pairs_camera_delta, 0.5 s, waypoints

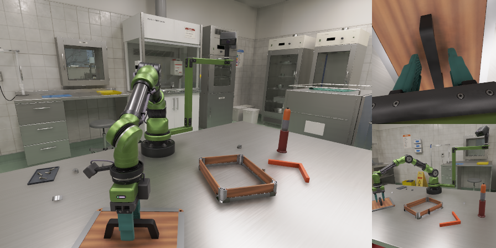R -128 236 465, -1 97 25, 0 -25 97, 46. Camera 386, 1 -97 -25

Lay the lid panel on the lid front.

position x=+0 y=-1 z=+0 grip=-46
